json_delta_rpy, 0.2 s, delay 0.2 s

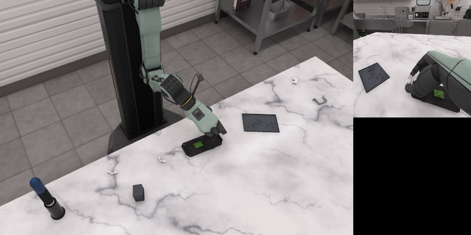R 483 76 67, 10 57 -82, 99 -11 4, 17, tips 19 31 149, 20 80 150, 8 54 76, -13 51 68. Camera 1016 -461 996, -55 34 -76, 53 85 0

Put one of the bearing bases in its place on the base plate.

{"arm": {"position": {"x": 1.2, "y": -1.9, "z": -7.2}, "grip": 0.01}}
